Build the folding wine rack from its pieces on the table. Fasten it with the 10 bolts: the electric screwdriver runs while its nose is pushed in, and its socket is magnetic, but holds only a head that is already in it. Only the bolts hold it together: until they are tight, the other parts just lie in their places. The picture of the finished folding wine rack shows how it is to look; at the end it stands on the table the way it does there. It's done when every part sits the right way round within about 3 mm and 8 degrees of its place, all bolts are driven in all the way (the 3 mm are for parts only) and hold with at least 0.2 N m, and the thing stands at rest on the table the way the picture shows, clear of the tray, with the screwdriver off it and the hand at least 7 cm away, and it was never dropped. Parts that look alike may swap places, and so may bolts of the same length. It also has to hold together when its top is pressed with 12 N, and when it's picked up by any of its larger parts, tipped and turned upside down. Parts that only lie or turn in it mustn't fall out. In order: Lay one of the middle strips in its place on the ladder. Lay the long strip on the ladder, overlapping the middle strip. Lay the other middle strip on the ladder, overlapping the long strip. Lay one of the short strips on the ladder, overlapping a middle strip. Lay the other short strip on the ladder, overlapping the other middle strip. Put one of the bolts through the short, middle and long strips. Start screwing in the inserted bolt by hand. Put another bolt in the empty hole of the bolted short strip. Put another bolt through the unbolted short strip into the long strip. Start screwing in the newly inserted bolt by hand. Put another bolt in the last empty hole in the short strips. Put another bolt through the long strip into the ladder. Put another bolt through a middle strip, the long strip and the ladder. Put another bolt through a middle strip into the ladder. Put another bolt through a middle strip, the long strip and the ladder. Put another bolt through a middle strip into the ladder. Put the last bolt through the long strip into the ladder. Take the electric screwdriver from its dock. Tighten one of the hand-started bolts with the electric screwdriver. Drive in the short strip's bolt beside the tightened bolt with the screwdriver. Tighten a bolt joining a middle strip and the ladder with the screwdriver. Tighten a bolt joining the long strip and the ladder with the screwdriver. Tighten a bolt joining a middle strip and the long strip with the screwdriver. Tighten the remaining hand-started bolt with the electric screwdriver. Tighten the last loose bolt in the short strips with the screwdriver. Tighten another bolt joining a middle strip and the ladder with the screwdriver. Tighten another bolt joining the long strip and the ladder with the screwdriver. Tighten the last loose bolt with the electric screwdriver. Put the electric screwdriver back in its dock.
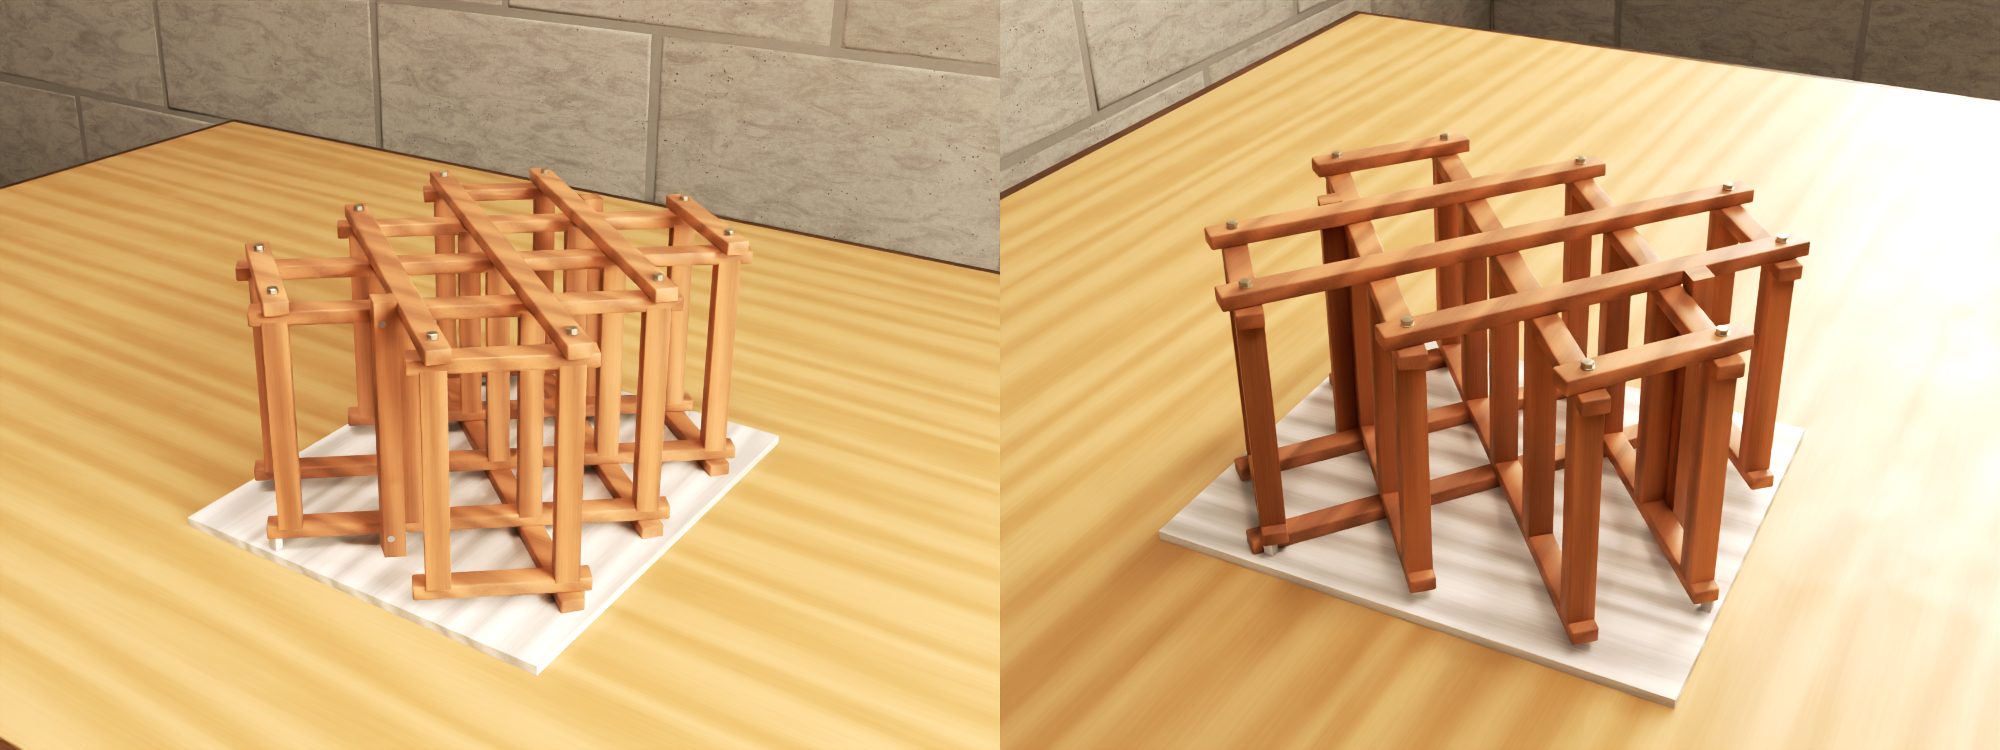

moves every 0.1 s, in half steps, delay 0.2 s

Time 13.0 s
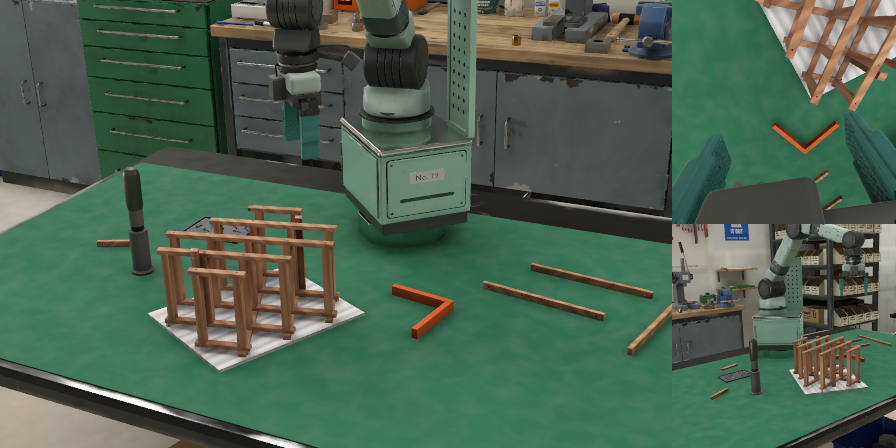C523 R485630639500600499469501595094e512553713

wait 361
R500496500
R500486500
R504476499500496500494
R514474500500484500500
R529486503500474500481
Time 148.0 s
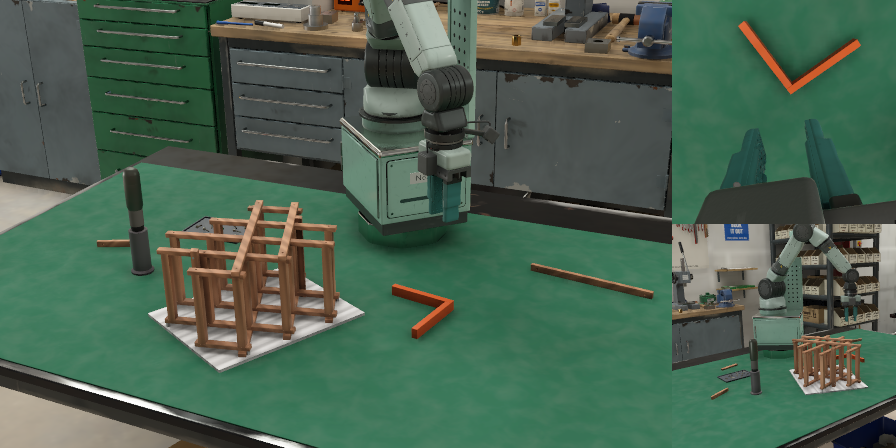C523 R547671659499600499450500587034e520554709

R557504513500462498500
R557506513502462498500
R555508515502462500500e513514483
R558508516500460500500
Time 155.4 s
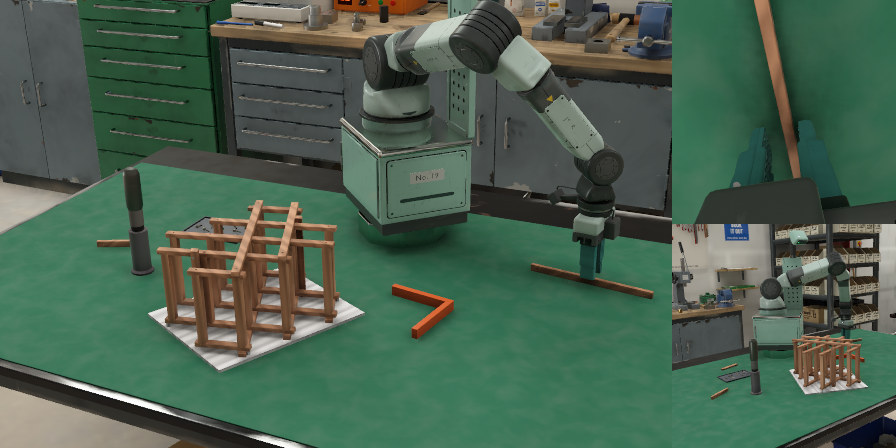C523 R621718687501600500443500418024e567598685

R506496509
R506496509
hold
R502498502
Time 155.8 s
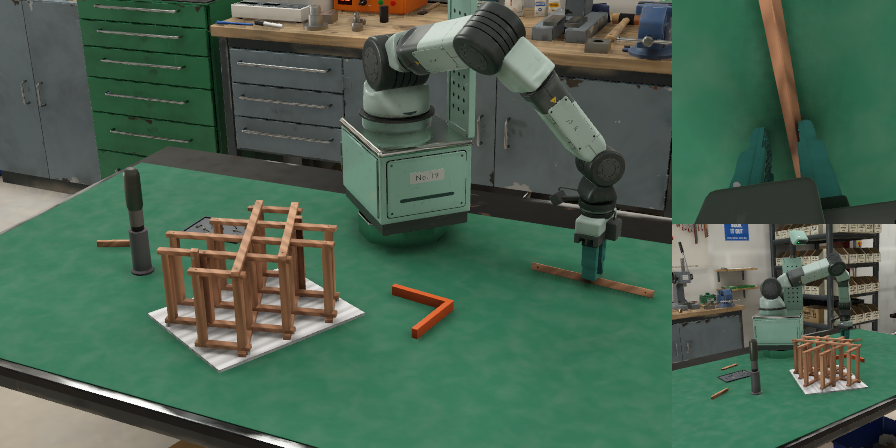C523 R622718688501600500443500418024e568598686

hold
hold
hold
Re523480518
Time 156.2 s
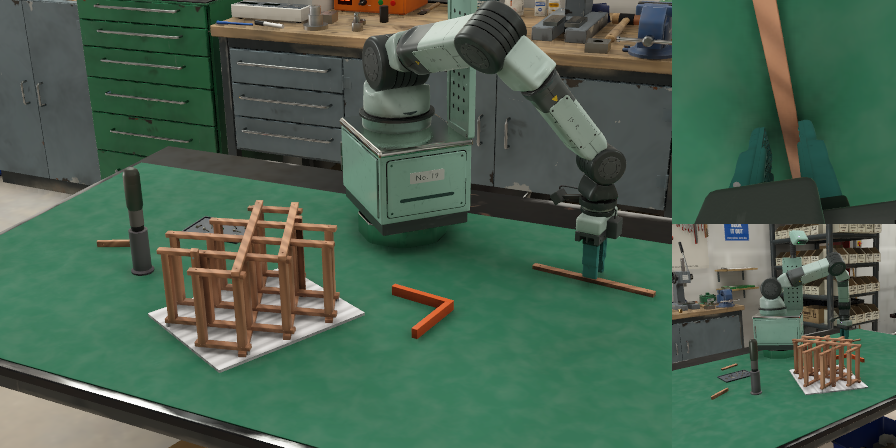C523 R623718689501600500443500418024e568598686

hold
hold
hold
hold
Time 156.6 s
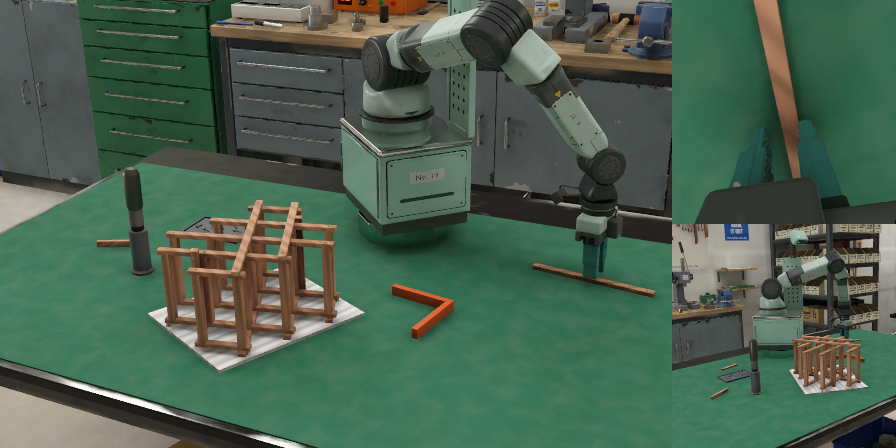C523 R623718689501600500443500418024e571595689

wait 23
R500502500500498500505
R497506496
R494510491
R495514493500500500497
R498514498
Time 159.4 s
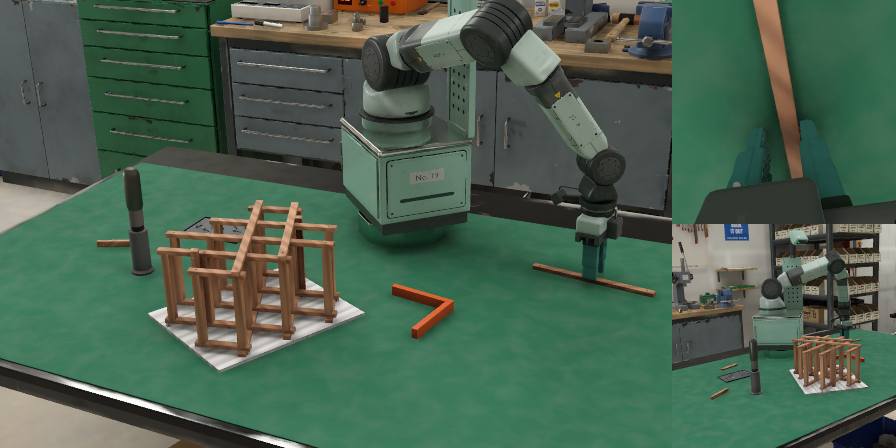C523 R622718689501600500444500417029e571596688

R500510500
R500506500
hold
R500502500
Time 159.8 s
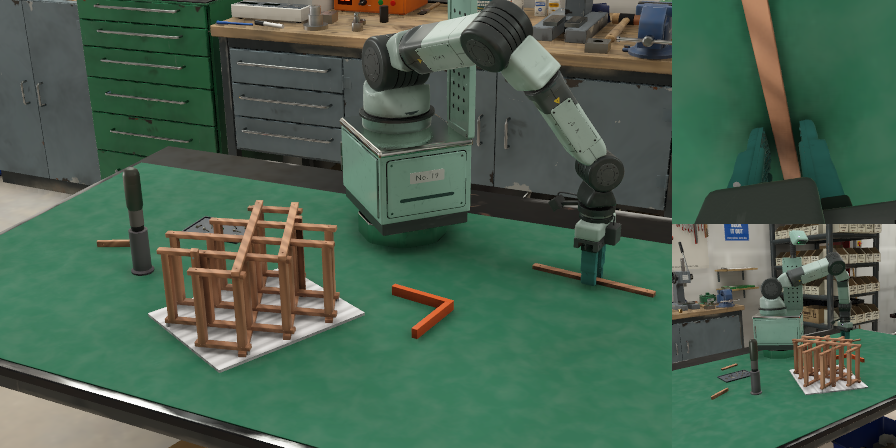C523 R622721688501600500444500417026e571598688

R500502500
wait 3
Re519488515
hold
hold
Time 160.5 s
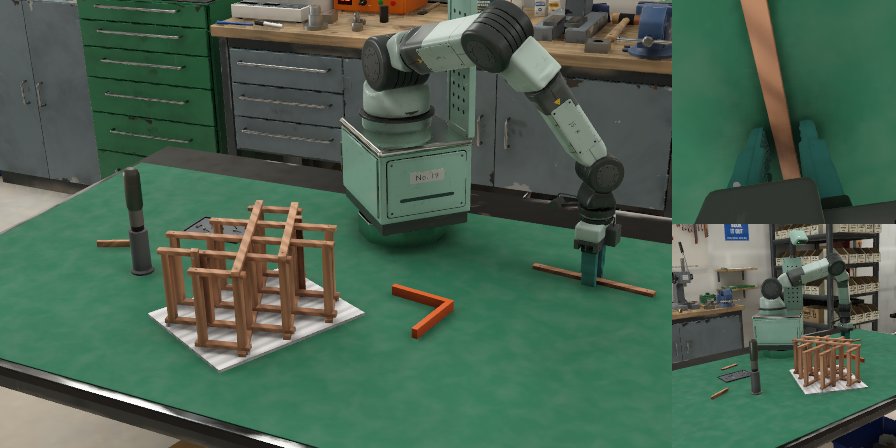C523 R622721688501600500444500417026e573597689

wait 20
R498502500500500500474
hold
hold
hold
hold
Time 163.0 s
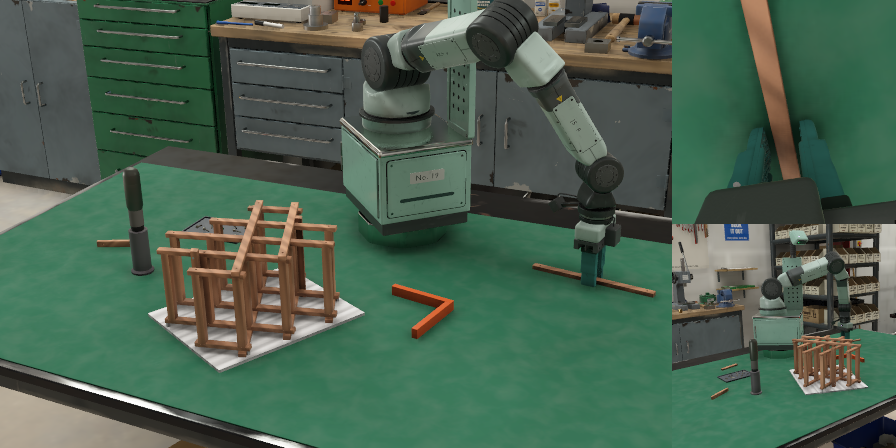C523 R622721688501600500444500417026e574596690

hold
hold
hold
hold
hold
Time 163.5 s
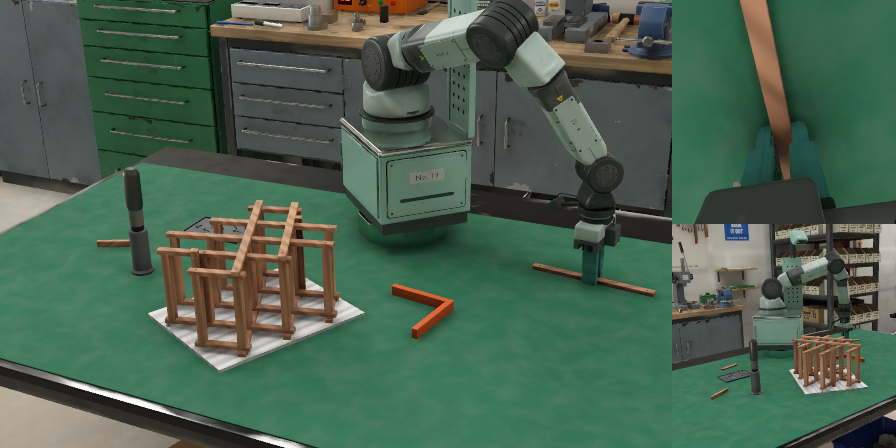C523 R622721688501600500444500417013e574596690

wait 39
R500500500
R500490500
R500474500500502500500
R502448500500504500500
R502424500500506500500
R495404497500508500500
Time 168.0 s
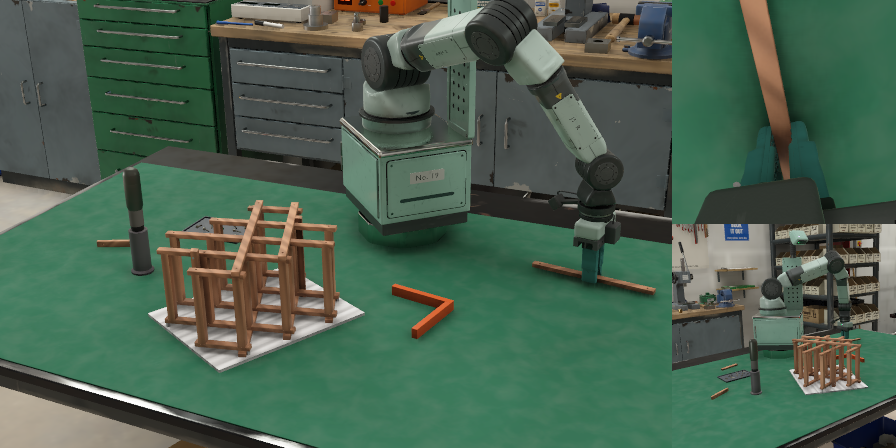C523 R622719688500600500444500417013e573594690

R488392492500510500500
R473396484502514500500
R455406475502516500500
R433424465500516502500
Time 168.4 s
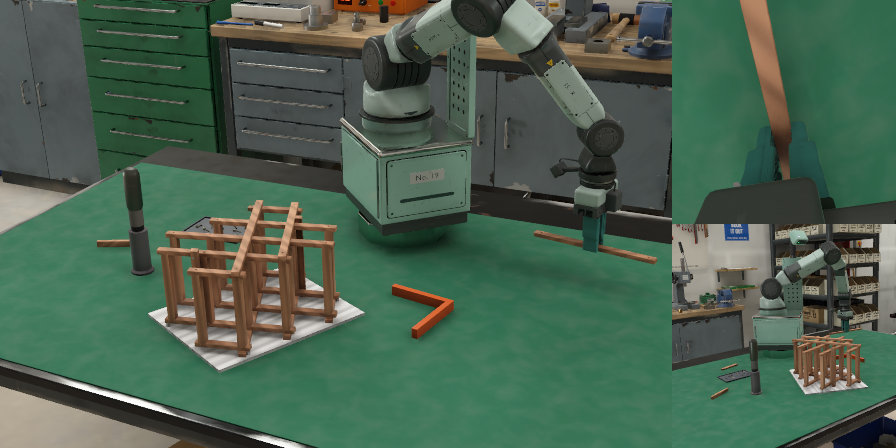C523 R620697687501600499438500421013e563577694

R420438457500516502500e419456510
R409456453502516500500
R402468452502516500500
R403478454500516500500
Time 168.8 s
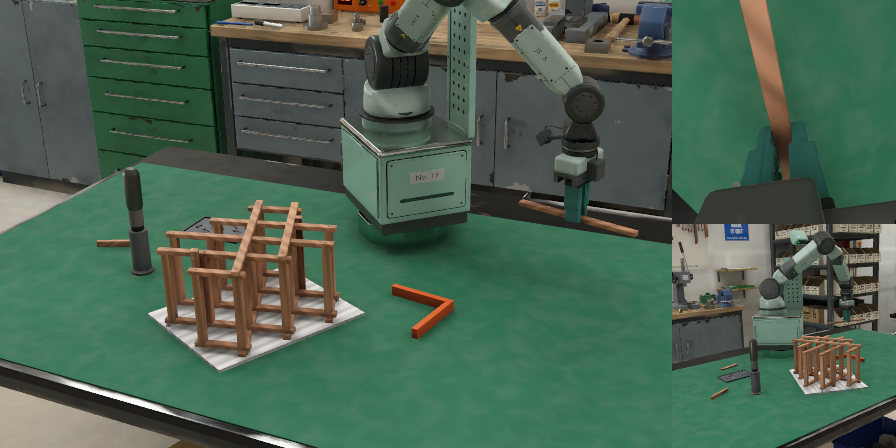C523 R608683681500600499431500428013e551569697

R397478453500516502500
R397480455500516502500
R393482457500516500500
R392484460500516500500
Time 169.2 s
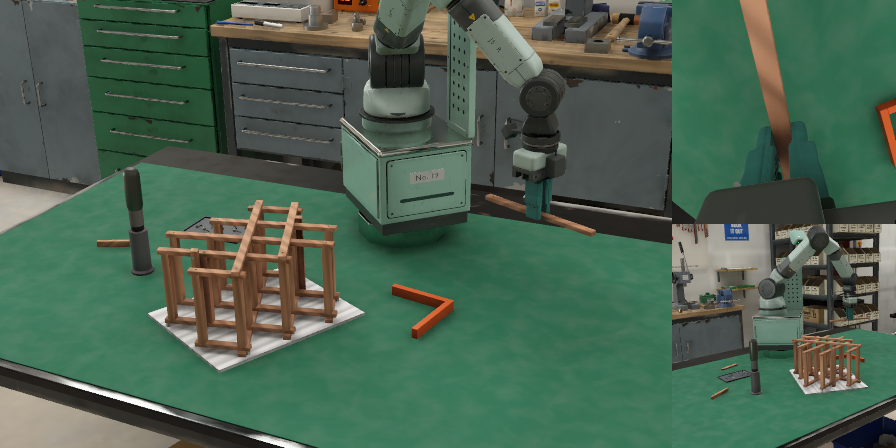C523 R588678671501600500423501437013e535563698

R392486464500516500500
R393486466500516502500e434492519
R391486470500516502500
R394486472500514500500
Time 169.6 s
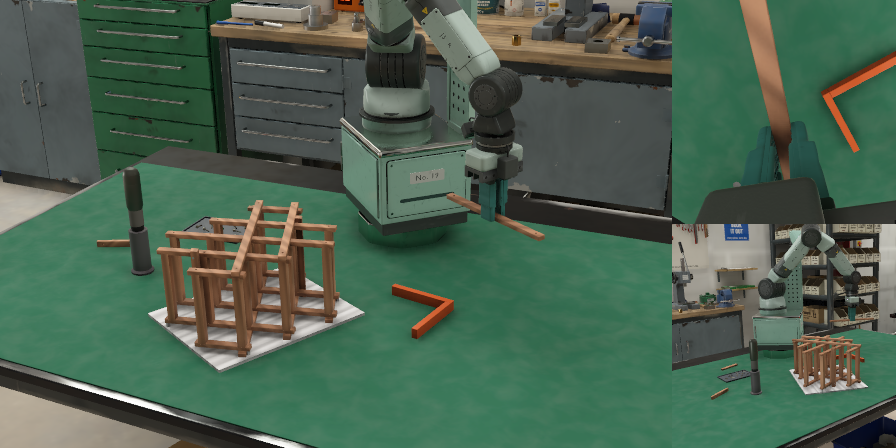C523 R562674661501600500415501447013e517560703

R390488474500516500500
R389490479500516500500
R387490483500516502500
R386490485500516502500
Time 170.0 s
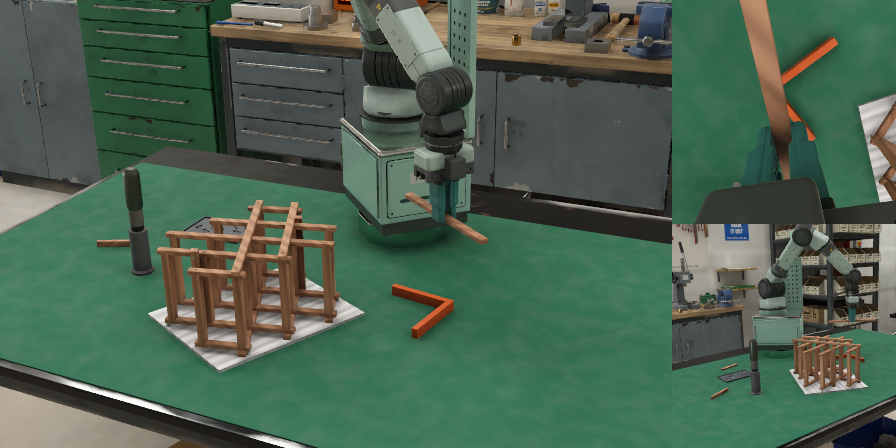C523 R543671656501600500410501456013e508559707

R388492489500514500500
R385492491500516500500
R389494493500516500500e449510523
R384496496500516502500
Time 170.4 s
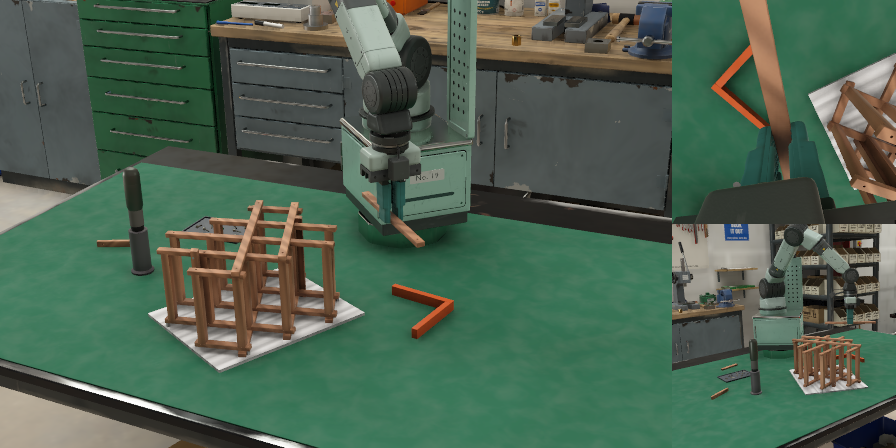C523 R516669652501600500405501467013e495559713

R386498499500516500500
R387498501500516500500
R387500503500516500500
R388500509500514502500
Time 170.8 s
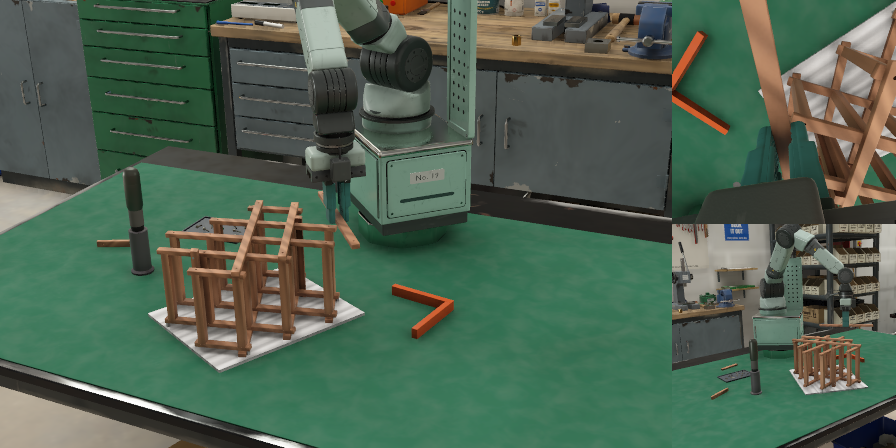C523 R492668652501600500402501479013e485562718

R389502513500514502500
R387504515500516502500
R390504519500516500500e455526522
R392508519500516500500
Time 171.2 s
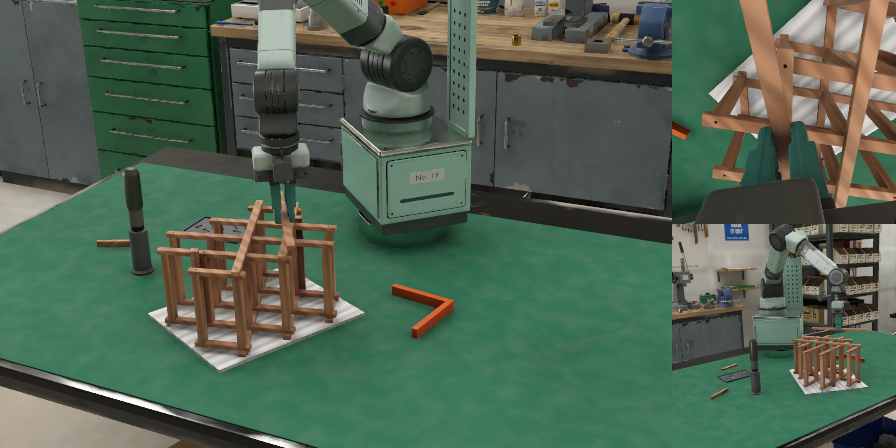C523 R472668653500600501401500488013e479565720

R394514518500516500500
R409524516500514502500
R429532512500512502500
R462532504
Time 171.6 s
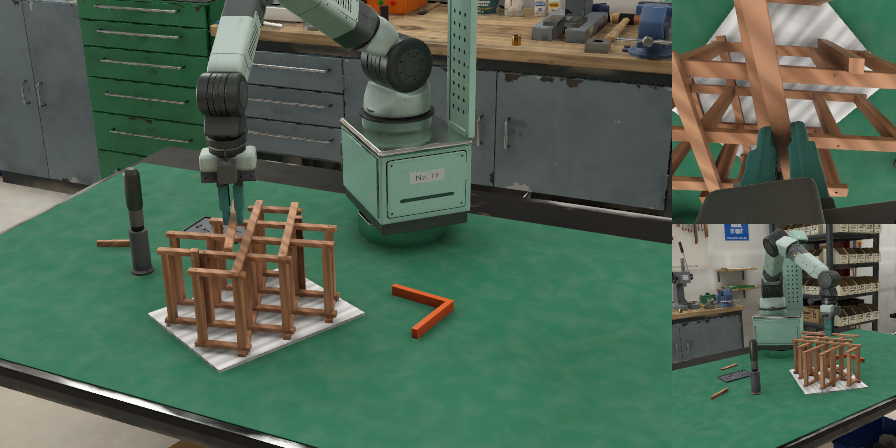C523 R449670657501600501400501499013e470571724

R484530501498502500500
R500516498
hold
R502500500
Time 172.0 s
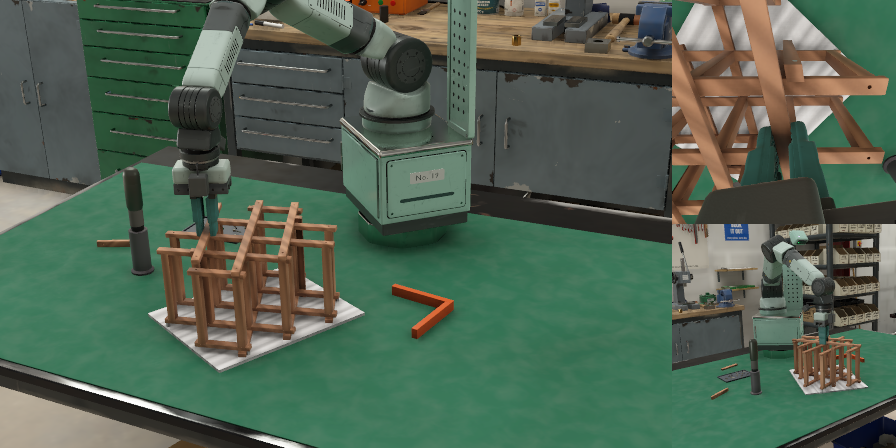C523 R439676658500600500400500505013e465577723

hold
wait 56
R498504502500502500500
R496510503
R496514503
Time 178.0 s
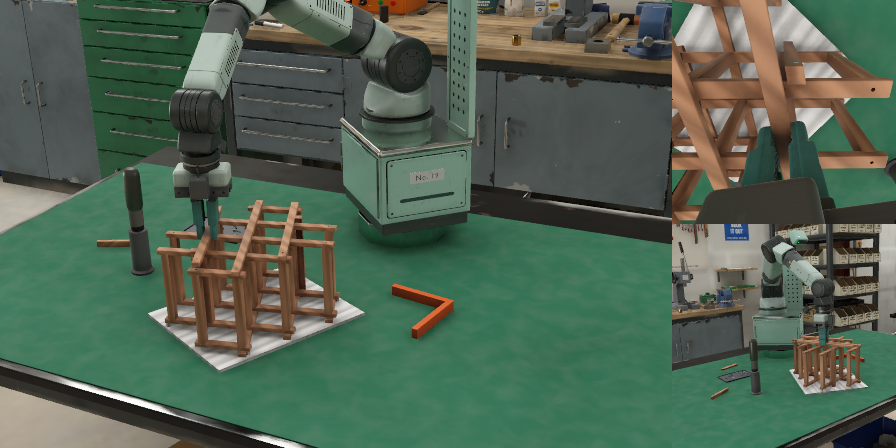C523 R440677658500600500400500505013e465577723

R496514501
R498510500
R500506500
R500504500
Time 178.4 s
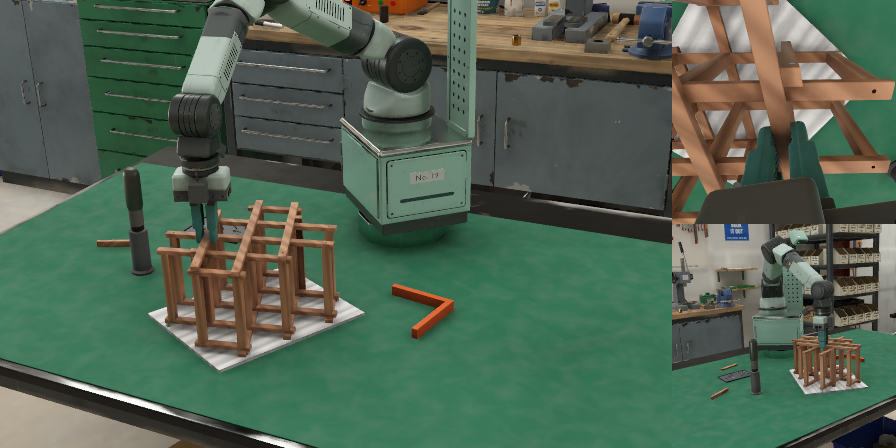C523 R439680658500600500400500505013e464579723

R500504500
hold
hold
hold
hold
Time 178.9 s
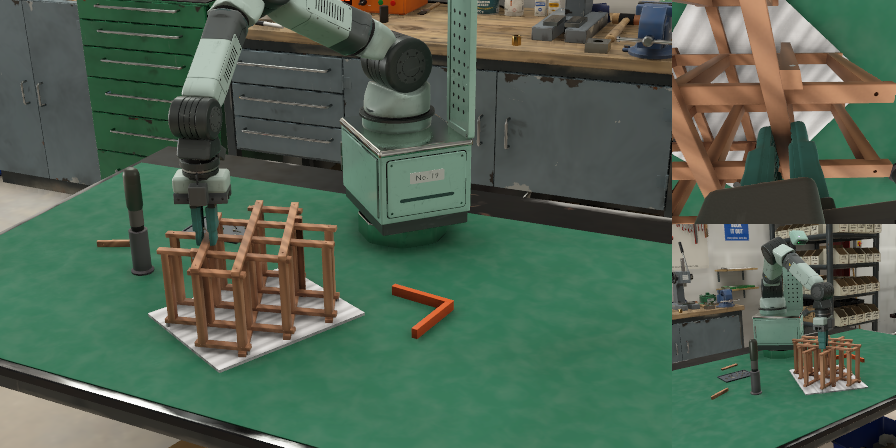C523 R439680658500600500400500505013e464579723

Re510496490
hold
hold
hold
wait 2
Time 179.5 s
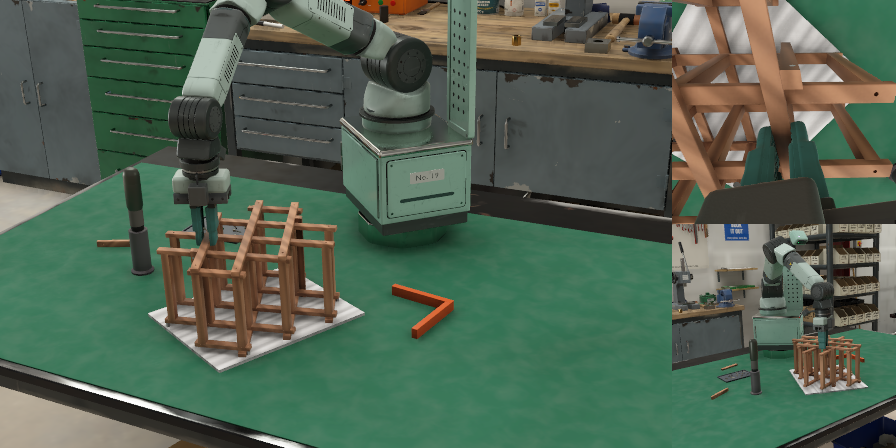C523 R439680658500600500400500505013e466578722

hold
hold
hold
hold
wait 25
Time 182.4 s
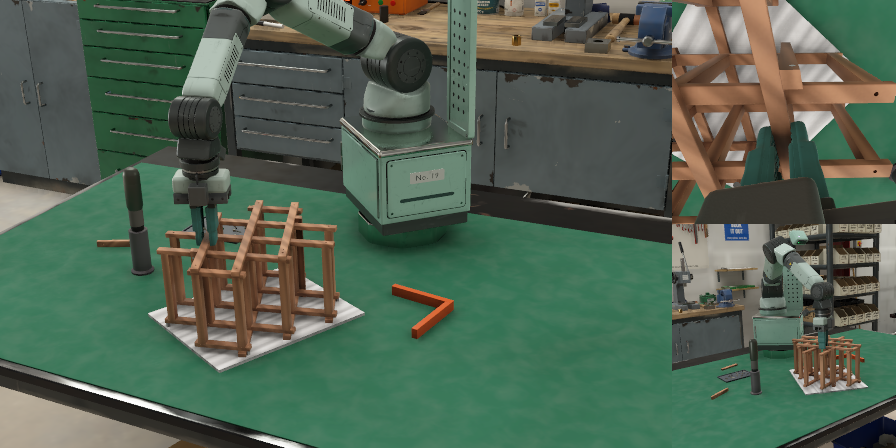C523 R439681658500600500400500505013e466578722

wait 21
R500500500502500500514
R500500500500500500511
hold
hold
hold
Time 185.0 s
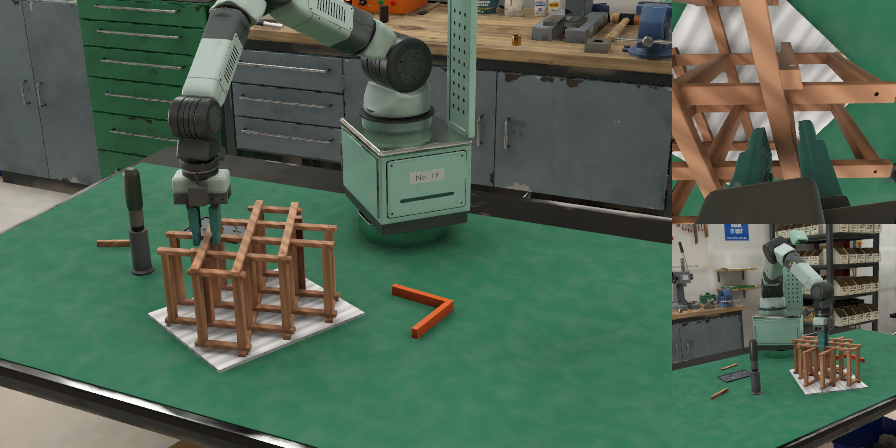C523 R439681658500600500400500506024e466578722

hold
hold
hold
hold
Re510496490
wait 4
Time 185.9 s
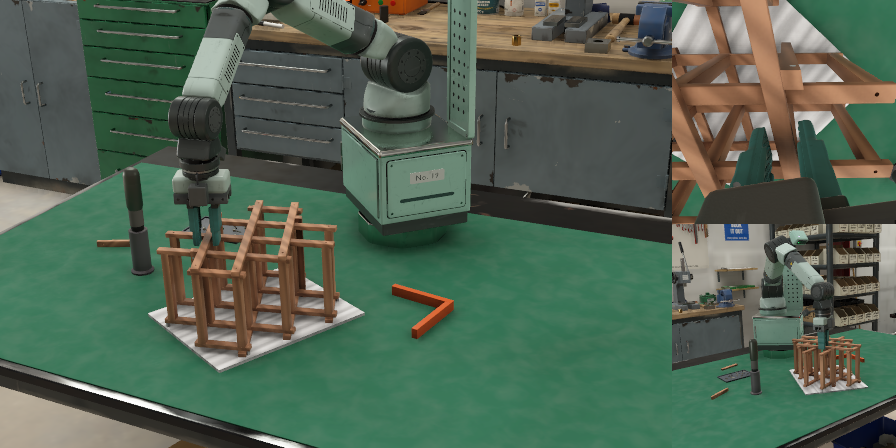C523 R439681658500600500400500505024e467577721

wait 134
R500490500
R498480502500500500504
R493460509500508500500
R485442517500518500500
